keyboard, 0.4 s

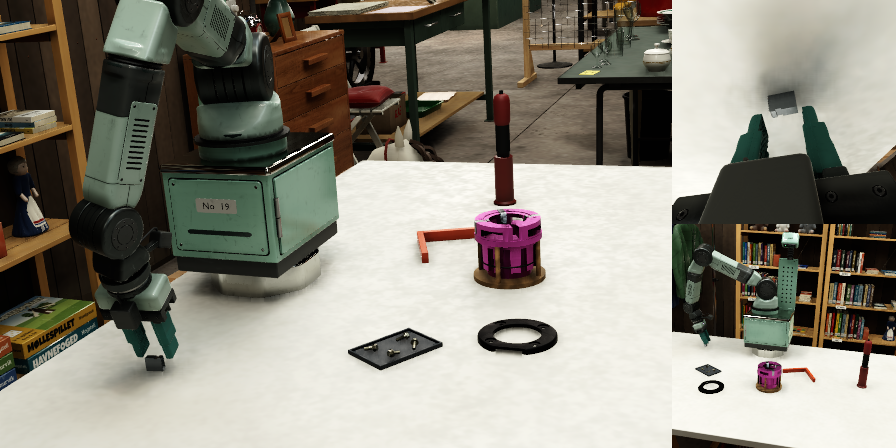R -309 568 1341, 11 93 36, -96 0 28, 36. Camera 603, -2 29 96, 100 8 0

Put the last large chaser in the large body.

> a1 f4 s1
